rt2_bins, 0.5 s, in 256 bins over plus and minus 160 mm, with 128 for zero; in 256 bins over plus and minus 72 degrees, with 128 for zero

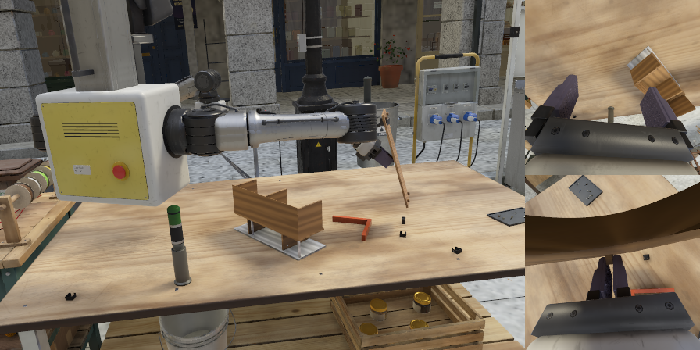R 496 -646 216, 0 -77 -64, -100 1 -1, 7. L 443 -63 323, 0 0 -100, 0 -100 0, 94. Base. Camera -921 -699 629, 90 31 -30, 30 -95 -6

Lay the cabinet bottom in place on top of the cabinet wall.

0 128 128 143 128 128 128 254 128 128 128 128 128 128 0 128 128 128
